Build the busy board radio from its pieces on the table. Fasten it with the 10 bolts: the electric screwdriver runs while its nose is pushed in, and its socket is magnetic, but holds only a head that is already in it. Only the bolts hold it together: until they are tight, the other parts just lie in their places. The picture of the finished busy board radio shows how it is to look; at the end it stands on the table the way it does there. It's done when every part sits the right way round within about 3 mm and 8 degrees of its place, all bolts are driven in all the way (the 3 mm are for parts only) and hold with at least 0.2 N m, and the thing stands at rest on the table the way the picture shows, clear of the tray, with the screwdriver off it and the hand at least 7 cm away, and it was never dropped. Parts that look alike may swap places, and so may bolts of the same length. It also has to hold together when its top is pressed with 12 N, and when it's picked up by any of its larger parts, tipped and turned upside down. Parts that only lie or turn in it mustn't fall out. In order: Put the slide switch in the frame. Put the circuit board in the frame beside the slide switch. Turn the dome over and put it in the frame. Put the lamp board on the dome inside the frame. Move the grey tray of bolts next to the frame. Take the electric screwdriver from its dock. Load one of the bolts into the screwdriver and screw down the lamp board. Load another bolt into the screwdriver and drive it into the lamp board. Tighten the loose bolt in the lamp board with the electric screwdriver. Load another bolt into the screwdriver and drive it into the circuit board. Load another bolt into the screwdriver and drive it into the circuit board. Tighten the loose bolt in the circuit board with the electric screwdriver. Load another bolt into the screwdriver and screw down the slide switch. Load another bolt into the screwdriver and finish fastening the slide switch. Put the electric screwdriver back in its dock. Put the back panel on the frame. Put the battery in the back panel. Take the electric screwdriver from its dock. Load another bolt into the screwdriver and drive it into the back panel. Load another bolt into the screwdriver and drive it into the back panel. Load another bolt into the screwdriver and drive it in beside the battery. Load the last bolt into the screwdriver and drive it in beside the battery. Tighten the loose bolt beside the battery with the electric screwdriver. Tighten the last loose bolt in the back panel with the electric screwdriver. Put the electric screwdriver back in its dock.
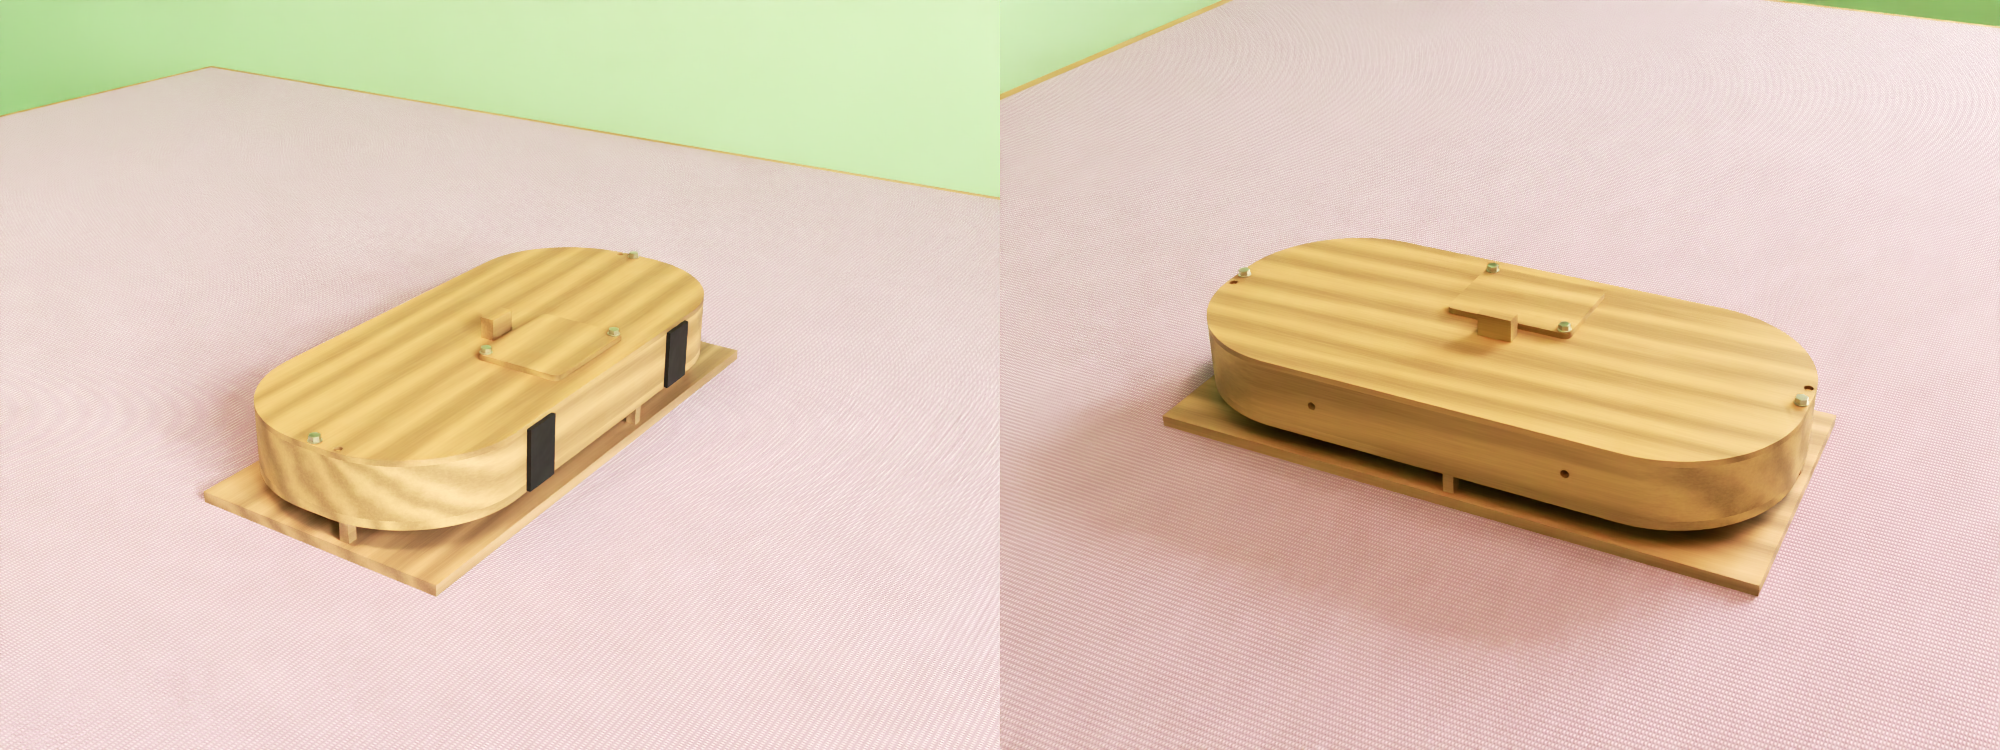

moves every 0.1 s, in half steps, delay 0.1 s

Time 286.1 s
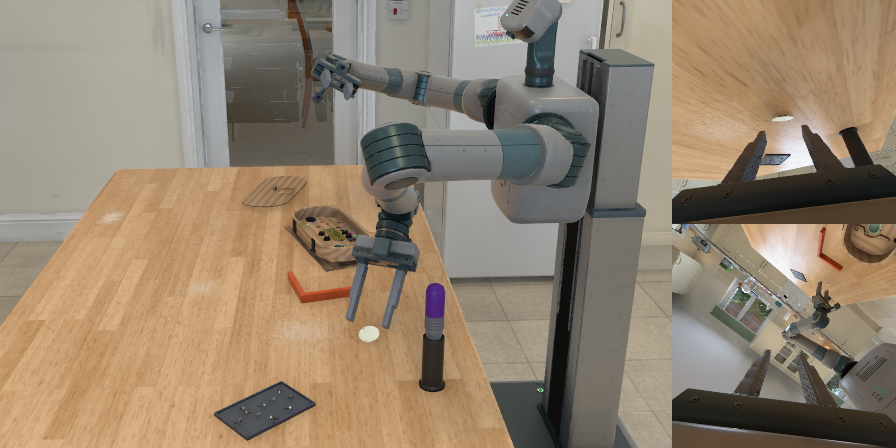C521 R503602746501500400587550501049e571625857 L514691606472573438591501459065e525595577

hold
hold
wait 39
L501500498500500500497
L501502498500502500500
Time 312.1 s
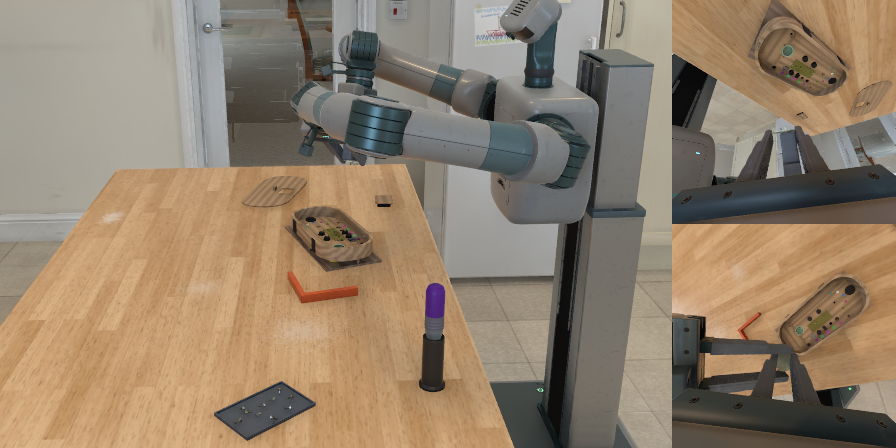C521 R509638714487595473545530584022e522591815 L512638715536568564412502547040e519586593

R503500499
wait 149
R503500499
hold
hold
hold
hold
hold
hold
hold
hold
hold
hold
hold
hold
hold
hold
hold
hold
hold
hold
hold
hold
hold
hold
hold
hold
hold
hold
hold
hold
hold
hold
hold
hold
hold
hold
hold
hold
hold
hold
hold
hold
hold
hold
hold
hold
hold
hold
hold
hold
hold
hold
hold
hold
hold
hold
hold
hold
hold
hold
hold
hold
hold
R502498501
R502494501
hold
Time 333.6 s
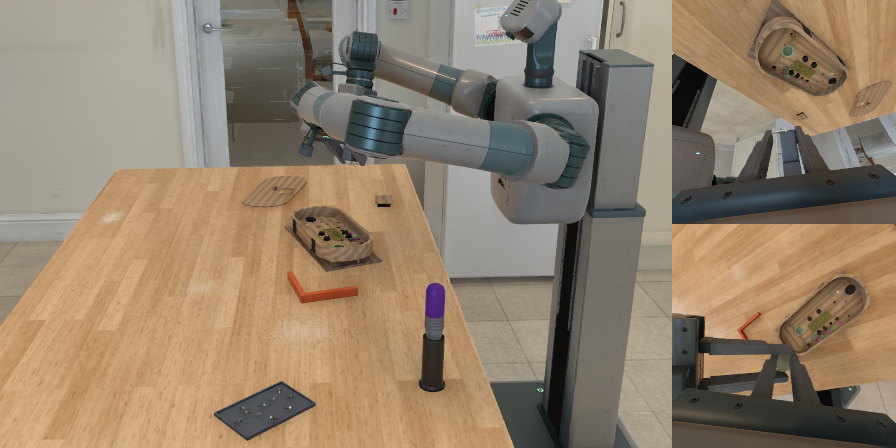C521 R509638714487595473545530584022e522591815 L512639715536568564412502547040e519586593

hold
hold
R503498499
hold
hold
hold
hold
R503498499
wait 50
R503498499500500500528
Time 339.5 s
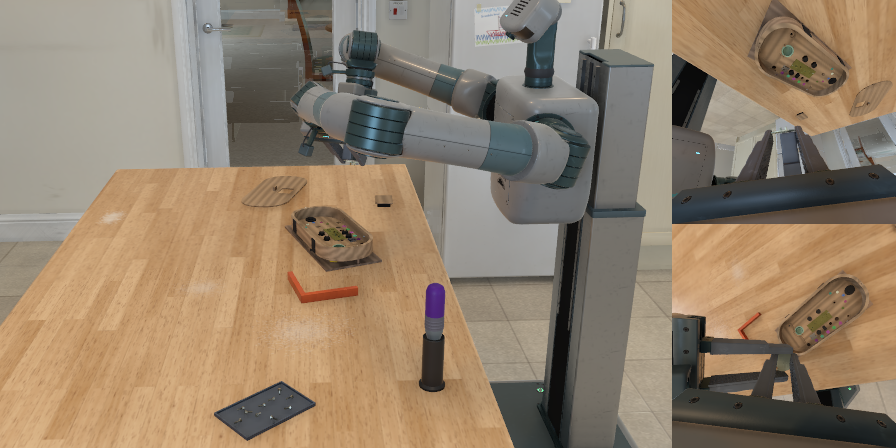C521 R509638714487595473545530584022e522591815 L512638715536568564412502547040e519586593

hold
hold
hold
R503500499
R501504498
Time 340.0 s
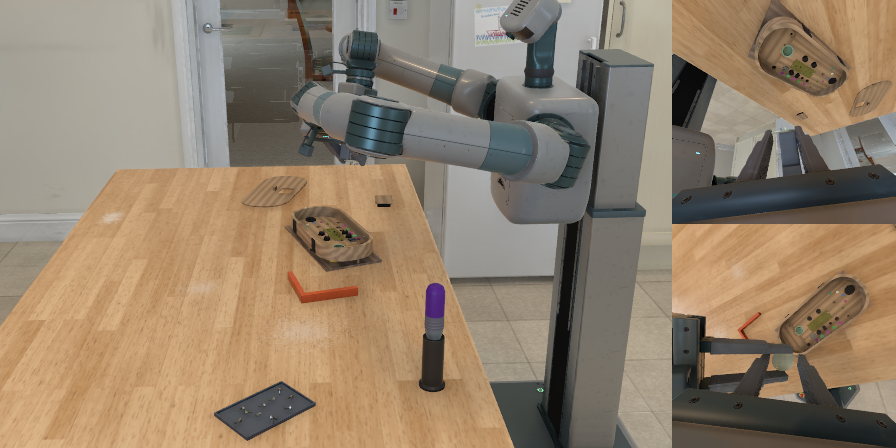C521 R509638714487595473545530584050e522591815 L512638715536568564412502547040e519586593

R502506497
hold
hold
hold
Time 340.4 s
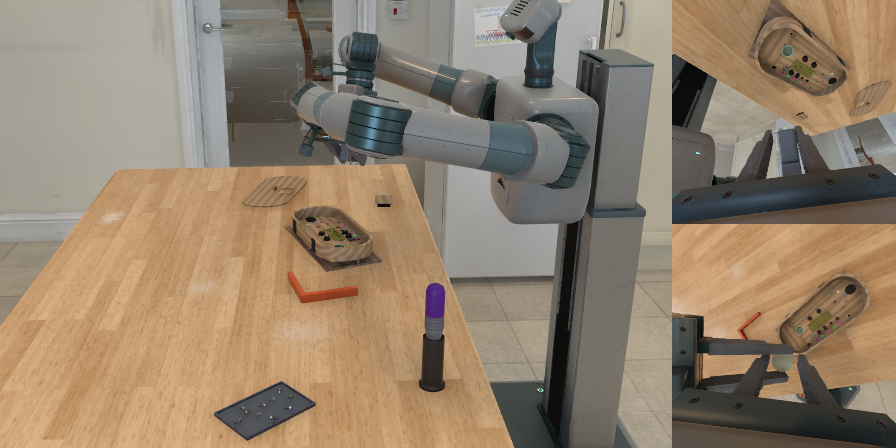C521 R509639713487595473545530584050e522591815 L512639715536568564412502547040e519586593

R501498498500500500493
hold
R500498500500500500493
hold
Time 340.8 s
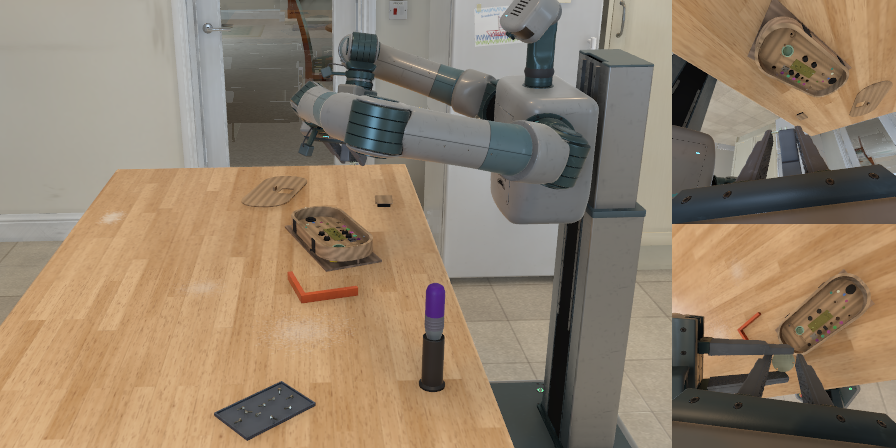C521 R509639713488595473545530584041e522591814 L512638715536568564412502547040e519586593

hold
hold
R503498499499500502493
R503498499500500500504
hold
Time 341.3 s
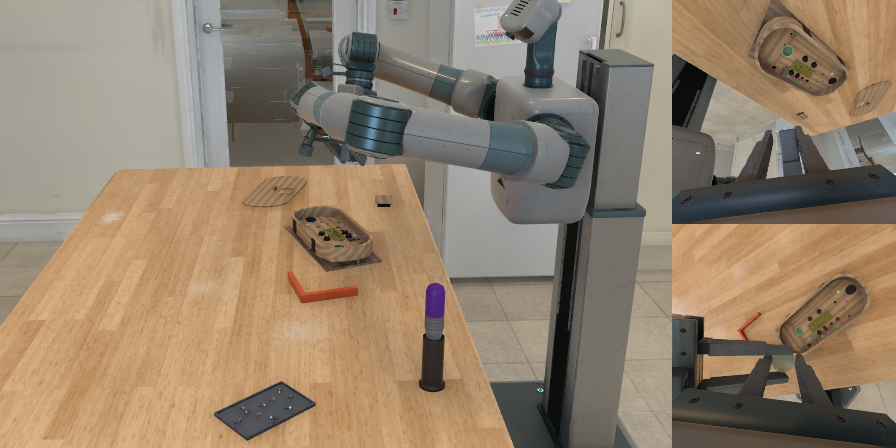C521 R509639713487595473545530584041e522591815 L512639715536568564412502547040e519586593

R503498499500500500500
hold
hold
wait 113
R503498499500500500515
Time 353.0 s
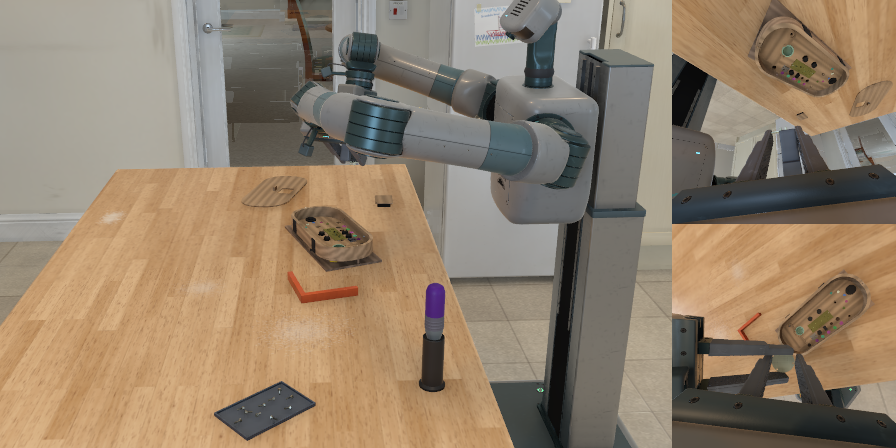C521 R509638713487595472545530584041e522591815 L512638715536568564412502547040e519586593

R503498499500500500505
R503500499500500500493
hold
R503500499500500500497
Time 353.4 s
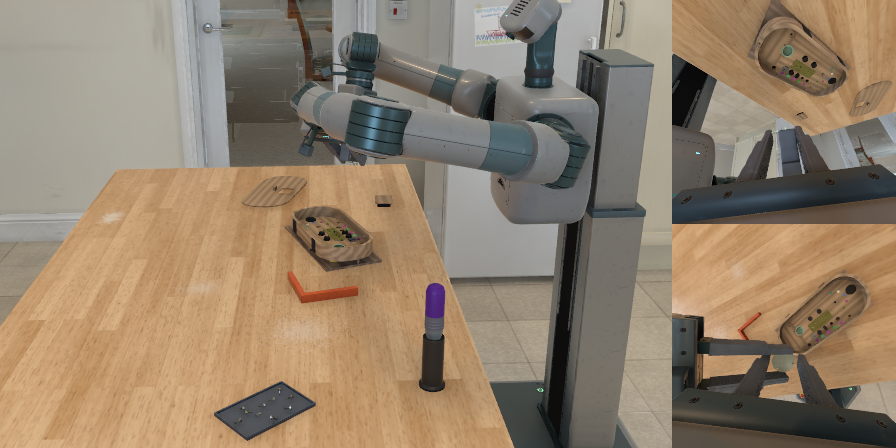C521 R509639713487595472545530584049e522591815 L512638715536568564412502547040e519586593

R503500499
R503500499500500500493
hold
R503498499500500500493
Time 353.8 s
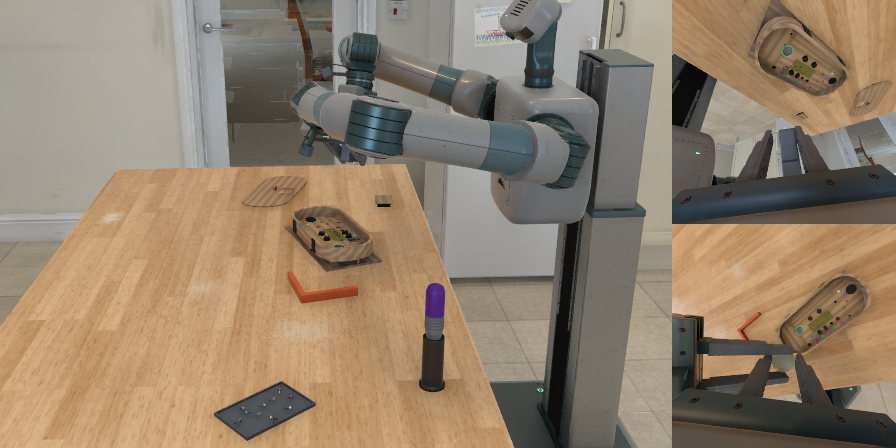C521 R509639713487595472545530584041e522591815 L512638715536568564412502547040e519586593

hold
hold
hold
hold
hold
hold
hold
hold
hold
hold
hold
hold
hold
hold
hold
hold
hold
hold
hold
hold
hold
hold
hold
hold
hold
hold
hold
L503498499500500500517
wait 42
L501498498
R502494501 L498492492
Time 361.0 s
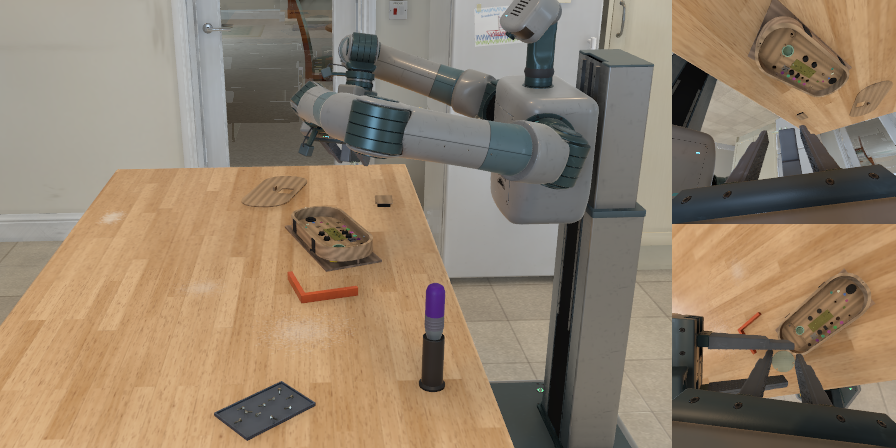C521 R509639713487595472545530584041e522591815 L512638715536568564412502547057e519586593

R503492502 L493484484
R502494504503506499500 L487474470500502504500
R500504504505512496500 L483470453501506510503
R495528504508524491500 L477478432501516519500
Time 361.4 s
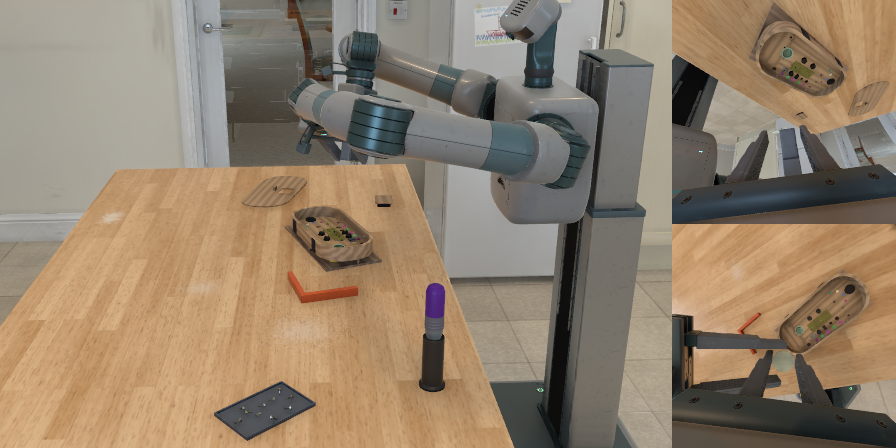C521 R509638714487595473546530583041e522591815 L510636712536568564412501548059e520586591

R491556504511534485500 L472492412502526529504
R483586502514546483500 L469510393502538540500
R477606501517554482500 L470526379504548550505
R475618500519558483500 L470538370501556558500
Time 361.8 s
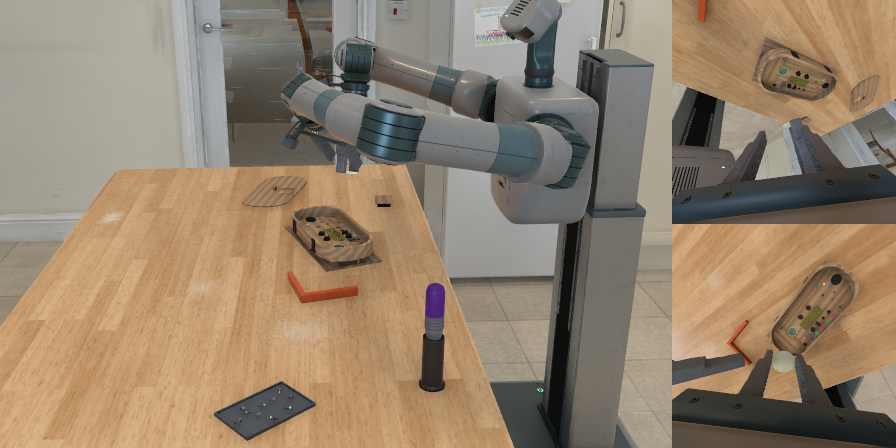C521 R507648714491598481564520574041e520593812 L505635697533573560421486560069e524586584

R476622502519560483500e467546453 L472546367500562560505
R477620503518556485500 L470546368500566560500
R479612504516550488500 L470548368497568558505
R485600503514538492500 L468546367495570557500
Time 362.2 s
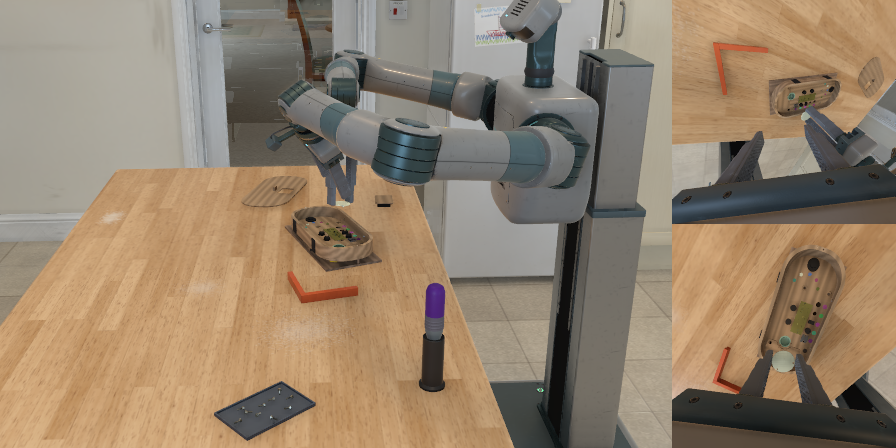C521 R503668715497600494586506550041e514600804 L500643675526582551456463582079e530592573

R490586501509526496500 L467546364493570556505e540526449
R496572502505516499500 L467546364491572552500
R502560501 L466544366490574550505
R502552501 L467544368488576546500
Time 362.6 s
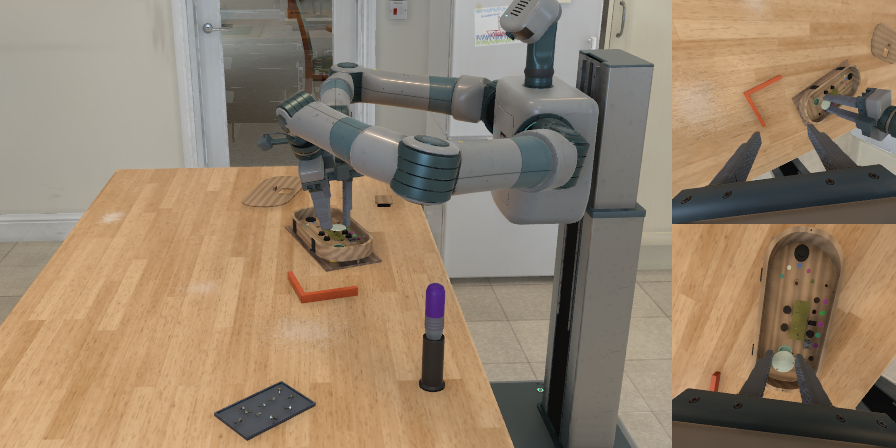C521 R501682715500600499593500537041e511608799 L494650653517590540503459591089e537597563

R503544499 L466544366486576545504
R503534499 L465544363483578541500e540520463
R503524502 L466542361482578540505
R503512502 L467542364479580536500
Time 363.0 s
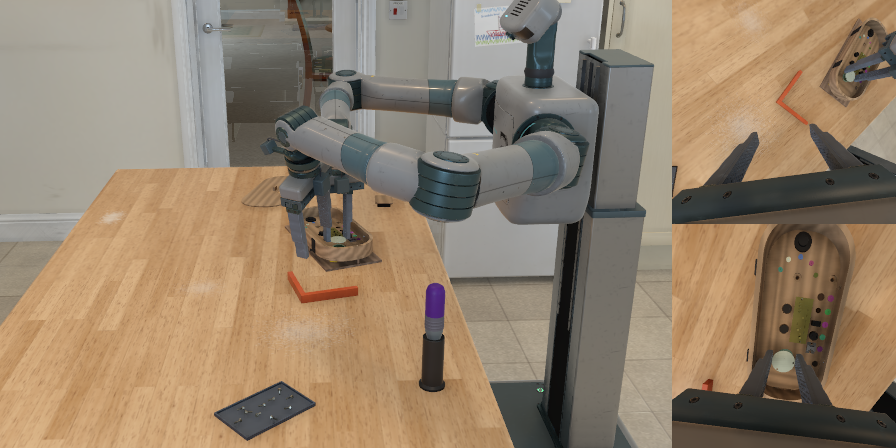C521 R501690714500600500593500536041e511613799 L488658631508596527551472582098e544601556

L469542365478580534505
L466542366476582530500
L467542364473582526505
L467544364472582525500e534516476
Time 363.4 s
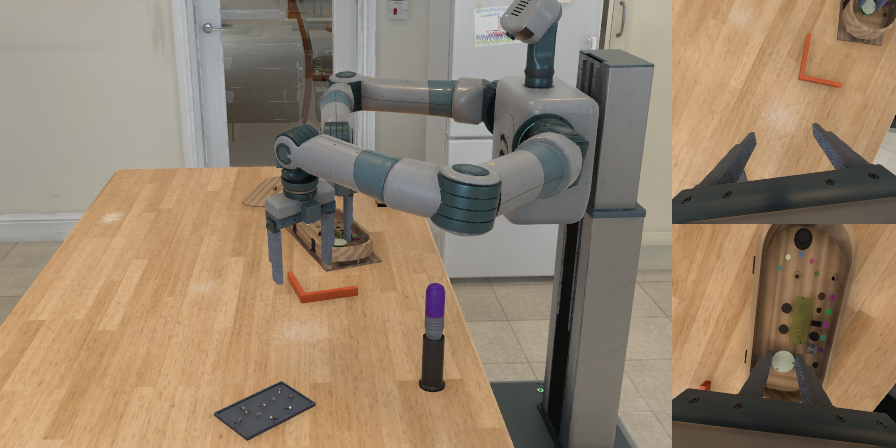C521 R501691715500600500593500536041e511614799 L482665608499599515585493552108e551605550

L468542367471582523504
L466540366468582521500
L466538366467582518505
L466538366464582514500
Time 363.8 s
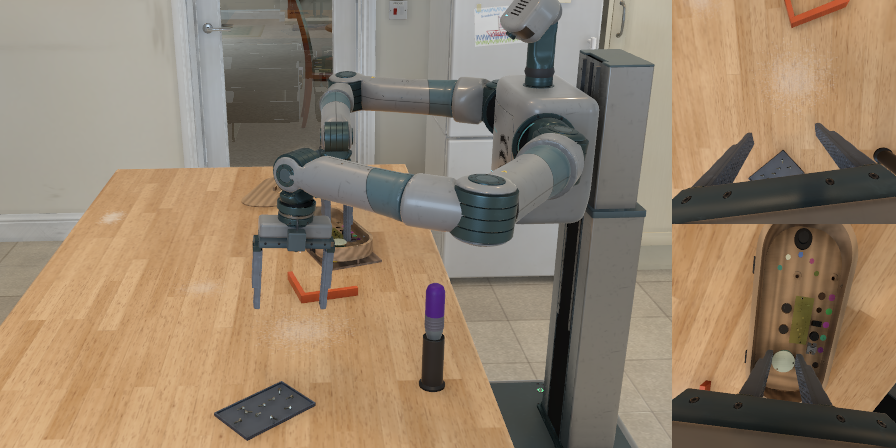C521 R501691715500600500593500536041e511614799 L476672586490599501599510507117e558608545

L466536366462580510505
L468536367460580509500e523510488
Re499496497 L469536369459578507505
L469534376460574505500
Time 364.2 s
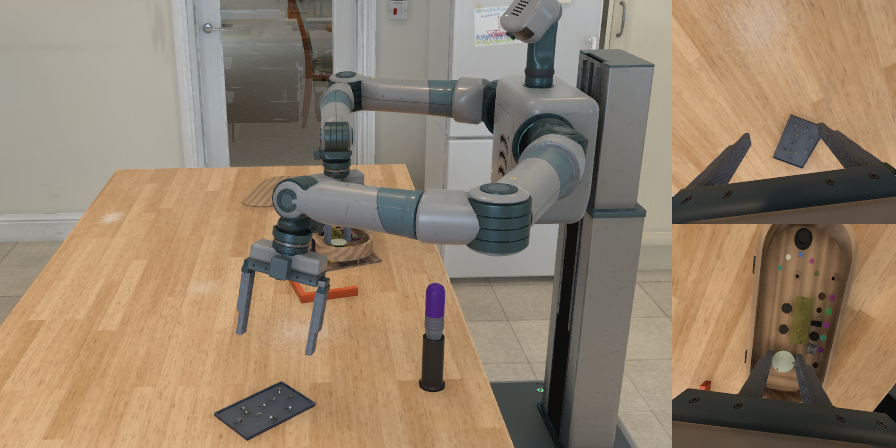C521 R501691714500600500593500536041e511614799 L470679564481597487591512460127e563610542

L473532390464566503500
L480526415469552501500
L486518439478536502500
L491508467486520501500
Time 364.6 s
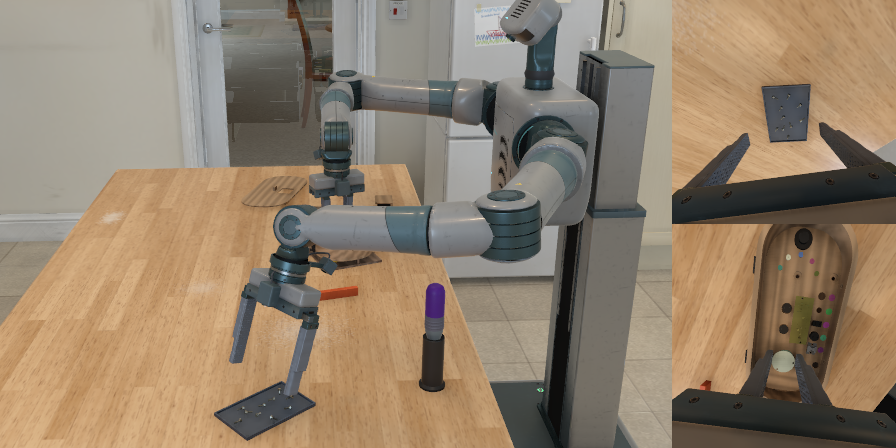C521 R501691714500600500593500536041e511613799 L466685546474594477570502429127e566613541

hold
L499498497497504501500
L501498503
hold
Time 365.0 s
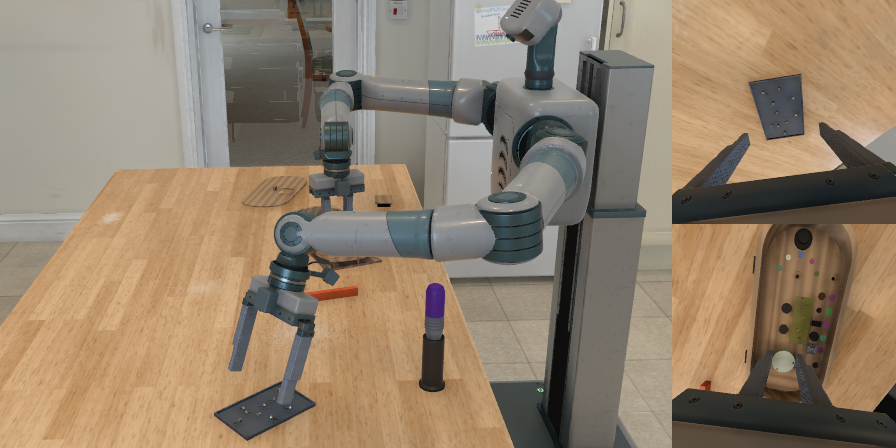C521 R501691715500600500593500536041e511613799 L465686543472593475566500425127e567613540

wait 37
R502502504
R503506506
R504510509501502498500
R505510507
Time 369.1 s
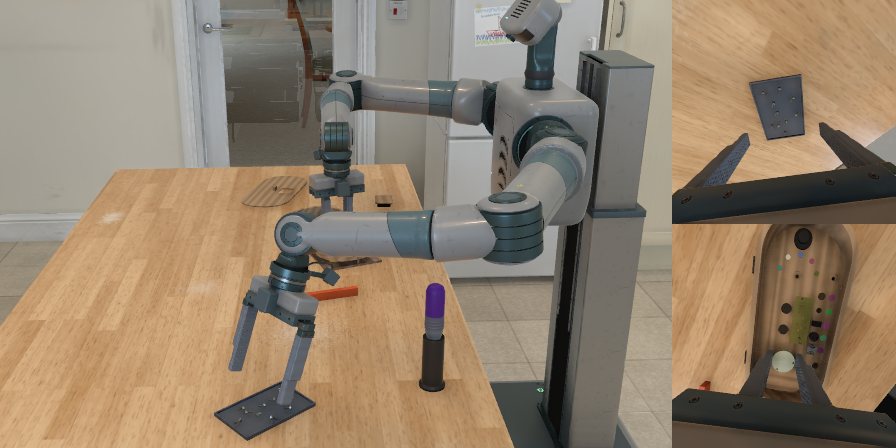C521 R501691715500600500593500536041e511614799 L465686543472593475566500425127e567613540

R504508505
R503506502
R502504501
R502504501
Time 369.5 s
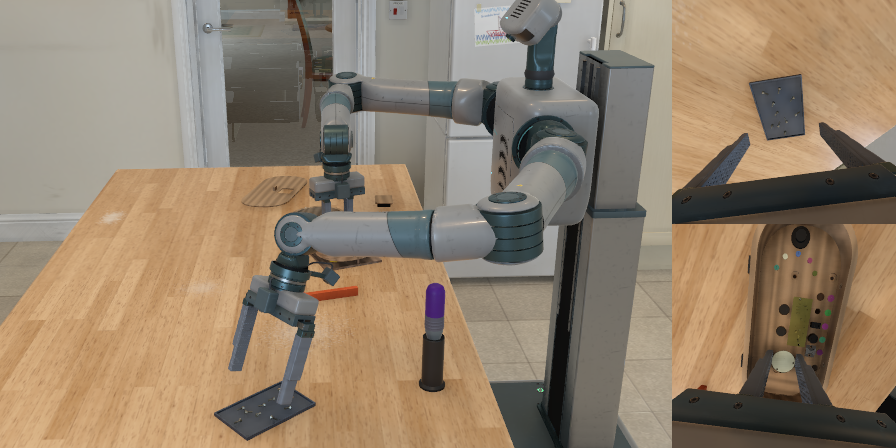C521 R502693716501600500594499535041e511615799 L465686543472593475566500425127e567613540

R502504501
R501504503
R501504503
R502498501
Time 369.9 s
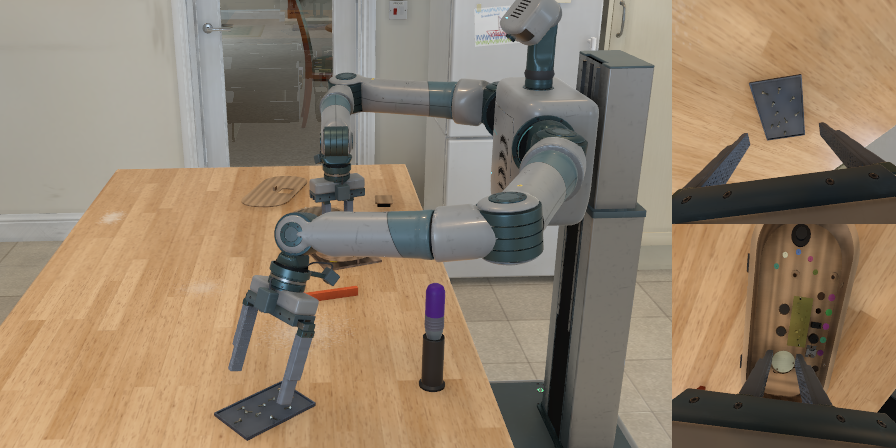C521 R502694715501600500594499535041e511615799 L465686543472593475566500425127e567613540

hold
hold
hold
hold
hold
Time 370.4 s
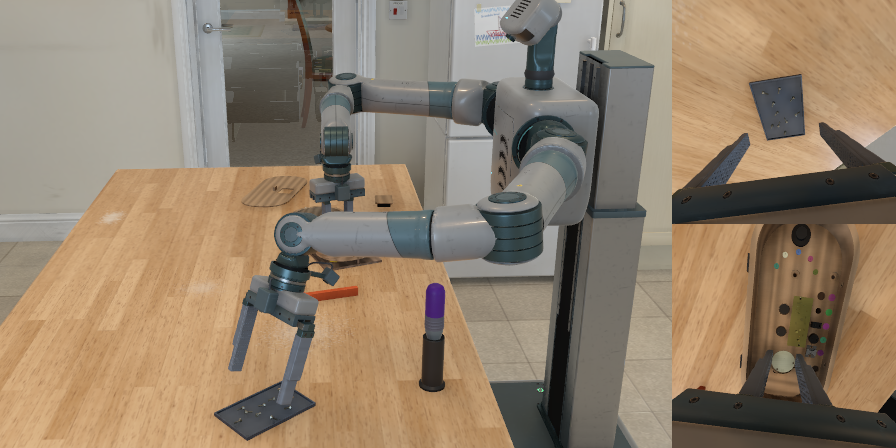C521 R502694715501600500594499535041e511615799 L465686543472593475566500425127e567613540

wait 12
R503498499
hold
R504498498
hold
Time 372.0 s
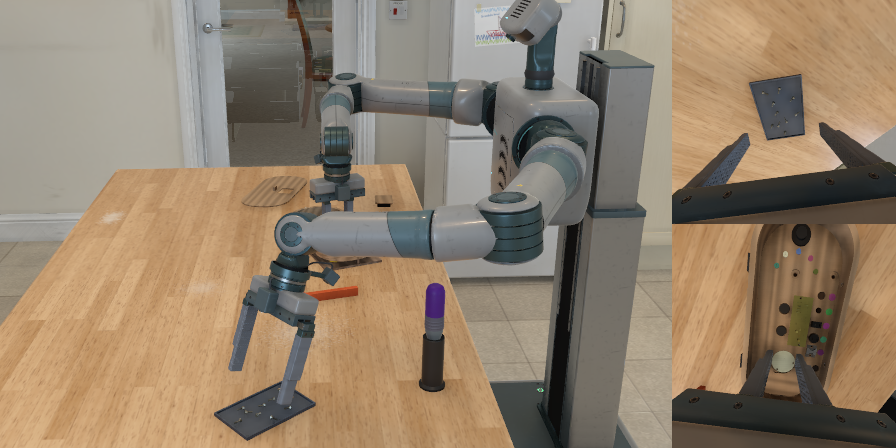C521 R502694715500600500594500535041e511615799 L465686543472593475566500425127e567613540

R503498499498500499515
R504498500498500499505
hold
hold
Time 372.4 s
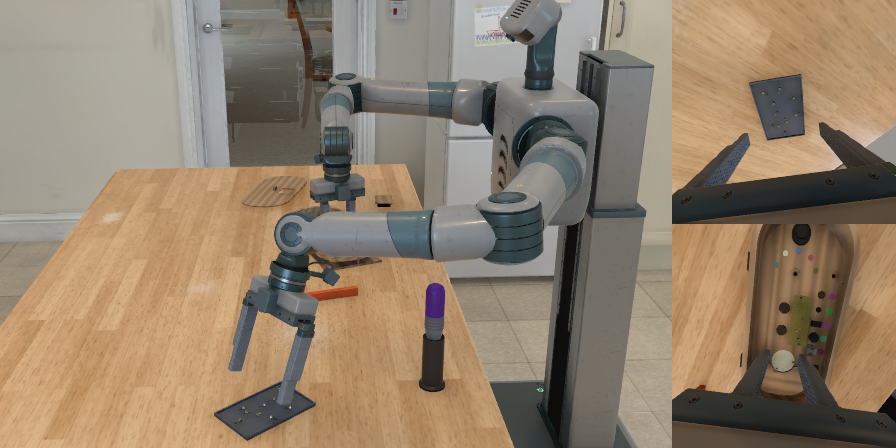C521 R502694715501600500594499535046e511615799 L465686543472593475566500425127e567613540

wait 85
R502494501
R502488501
R500476500
R502464501499500502505
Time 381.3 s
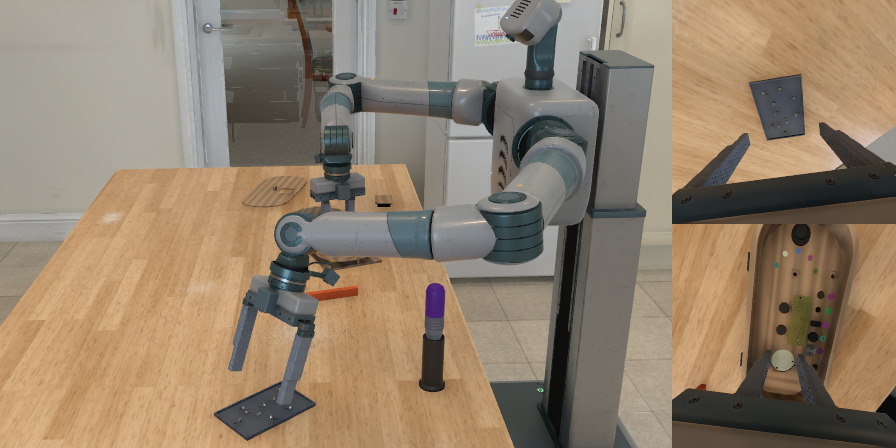C521 R502693715501600500594499535046e511615799 L465686543472593475566500425127e567613540

R502448504
R504438514
R506434526500502500500
R509438549500504500500
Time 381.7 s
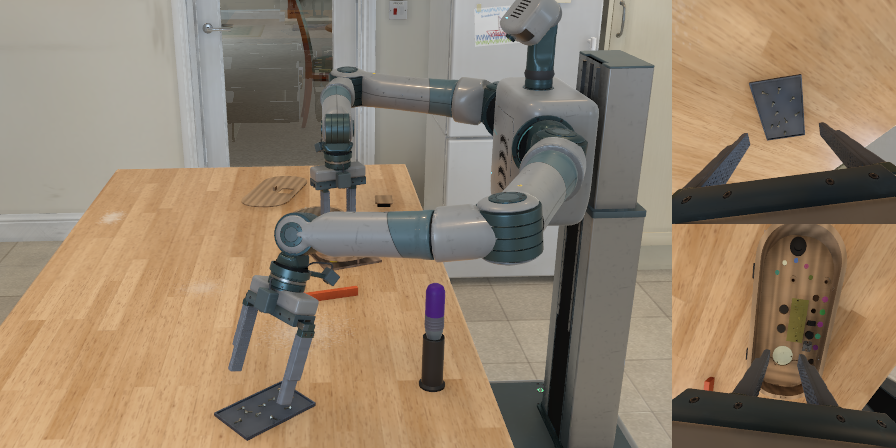C521 R502685716500600499594500535051e511611800 L465686543472593475566500425127e567613540

R510446575500508500500
R510452600500510500504
R510462616501512498500e563480600
R512468624501512498504
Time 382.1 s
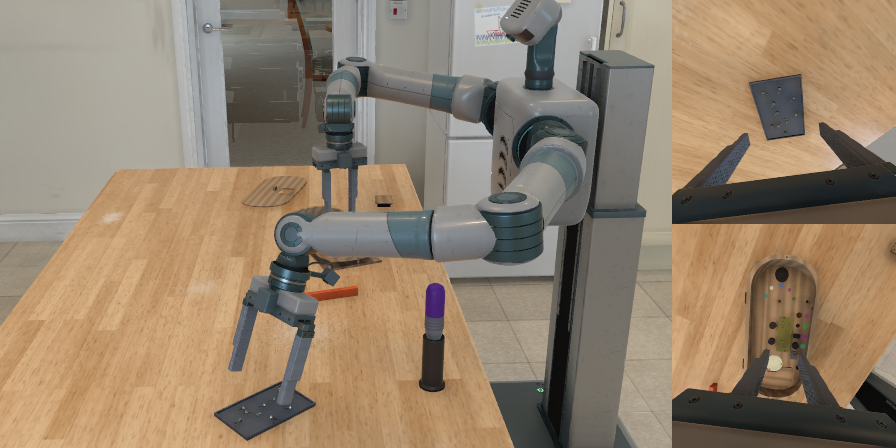C521 R503676728500600499595500531055e517606810 L465686543472593475566500424127e567613540

R515472628501512498500
R517474632500512500500
R519474633500514500500
R519472633500514500505e597496597
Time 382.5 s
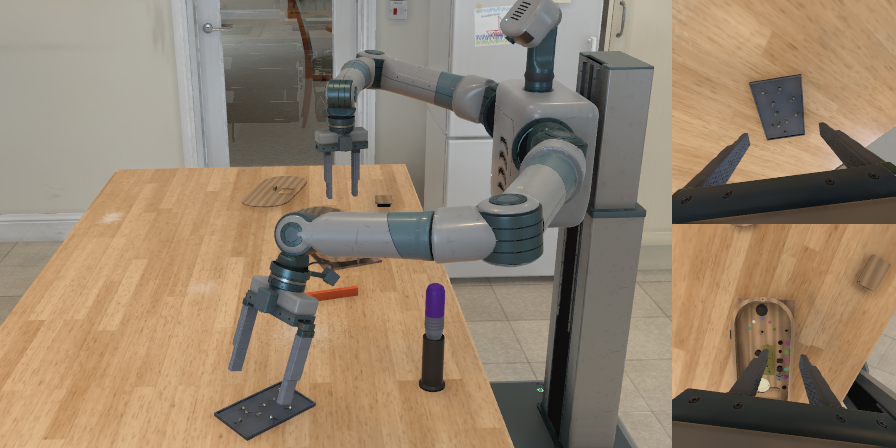C521 R505672749500600499597500525056e530604828 L465686543472593475566500425127e567614540

R516468633500514500500
R516468633502512501500
R520470631503512499500
R520470631503512499504
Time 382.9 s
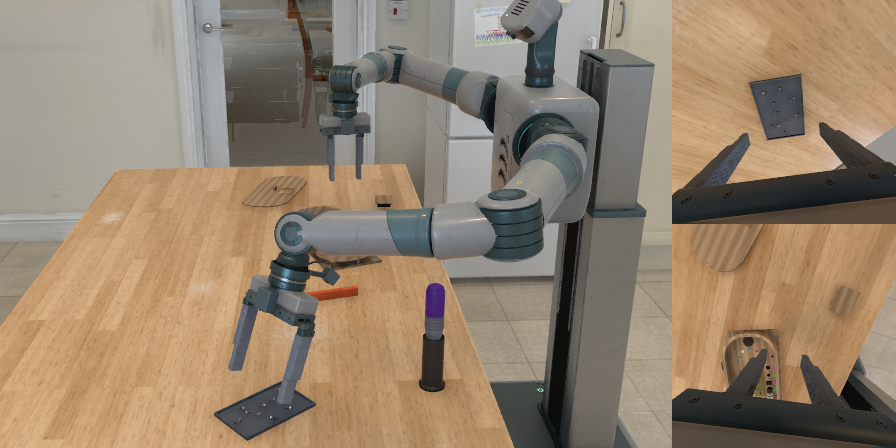C521 R508667770500600499599501517061e547604844 L465686543472593475566500425127e567612540

R518468630500514500500
R517470632500514500500
R515472631500512500500
R515474626503512499504
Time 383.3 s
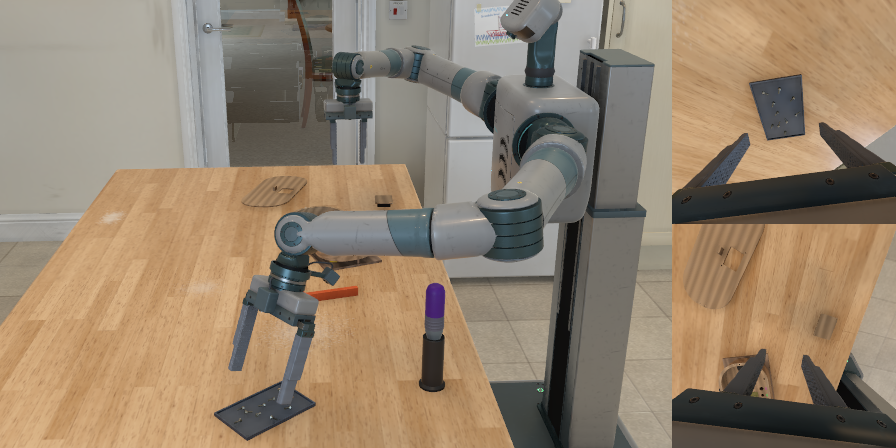C521 R510662792500600498600501510065e565606855 L465686543472593475566500424127e567613540

R513476615503512499500
R512478596502510501500
R511482573502508501500
R509486549
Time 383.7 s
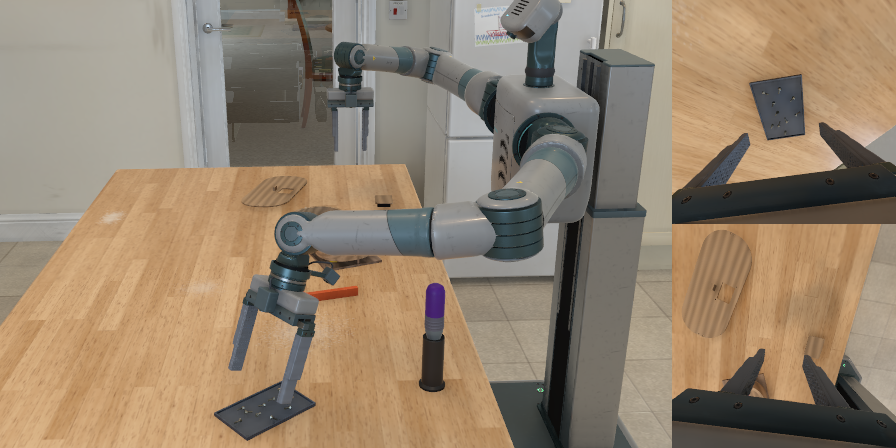C521 R512658810500600499600500503069e578608860 L465686543472593475566500425127e567613540

R507492525
hold
hold
hold
hold
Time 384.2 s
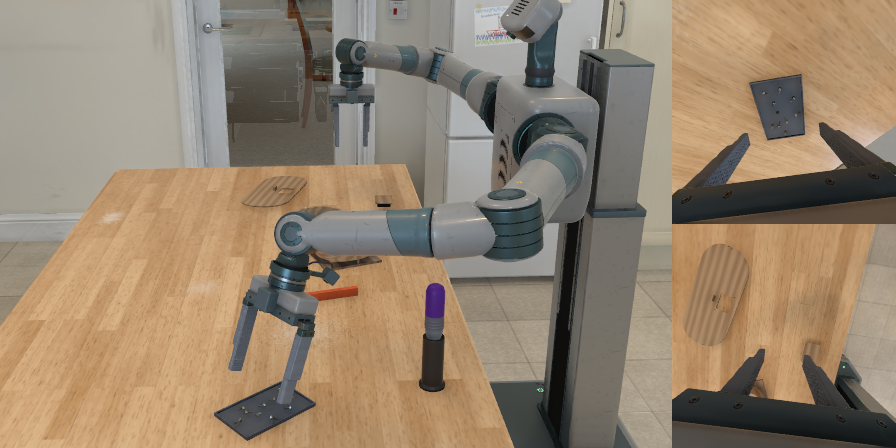C521 R513657814499600499600501502069e582608861 L465686543472593475566500425127e567613540

hold
hold
R502498501
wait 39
L502502501
L502506501500500500494
L502516501
L503526502500500500494
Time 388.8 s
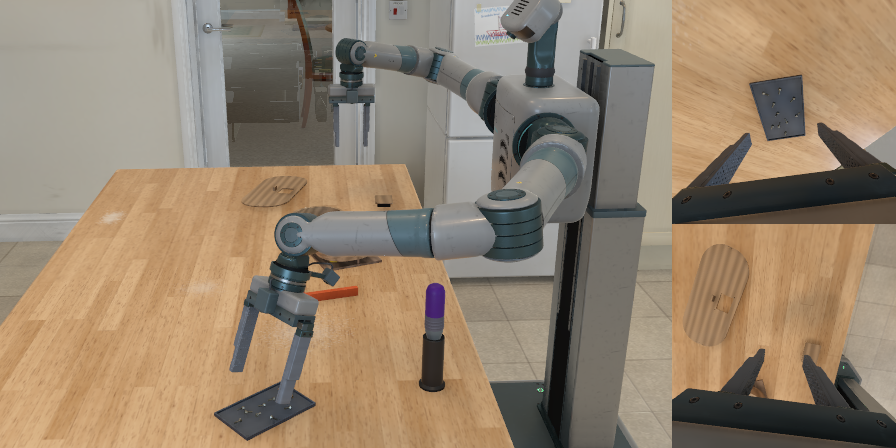C521 R513657814499600500600501502069e582608861 L465687543472593475566500424121e567613540

L504536500
L502540501500498500500
L502538501
L502534501
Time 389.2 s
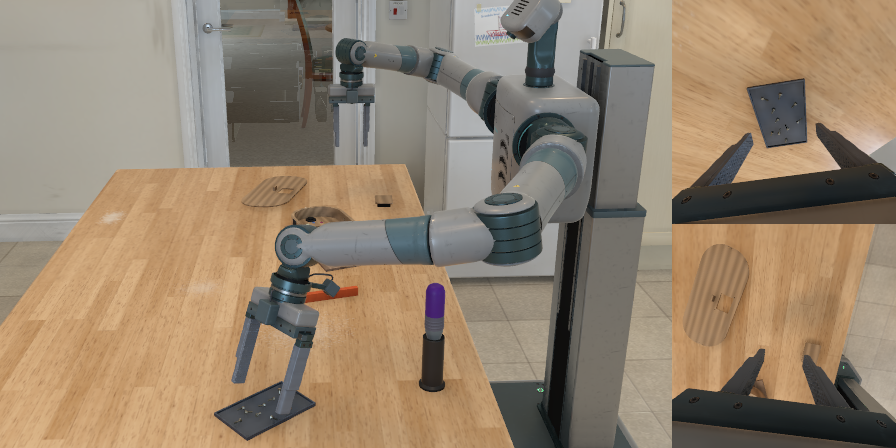C521 R513657814499600500600501502069e582608861 L465693543472593475566500425115e566614541

L503526502
L503518502
hold
hold
